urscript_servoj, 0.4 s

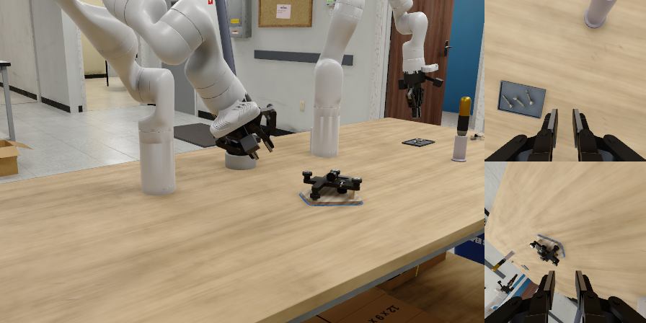R joints -54 53 -59 88 2 74 152, 477 -320 962, -18 67 -72, -54 -68 -50, 26. L joints -50 16 23 126 -19 35 72, 206 643 903, 11 8 -99, 26 -96 -4, 19. Camera 1216 -934 1189, -76 59 -26, 61 79 0
servoj([-0.9398, 0.9326, -1.0340, 1.5295, 0.0373, 1.2934, 2.6594]) # right
rq_move(177) # right
servoj([-0.8704, 0.2738, 0.4060, 2.1969, -0.3344, 0.6115, 1.2603]) # left
rq_move(198) # left

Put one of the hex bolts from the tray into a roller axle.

servoj([-0.9405, 0.9526, -1.0266, 1.5005, 0.0307, 1.3206, 2.6562]) # right
servoj([-1.0996, 0.4695, 0.3686, 2.1242, -0.5792, 0.5314, 1.3637]) # left
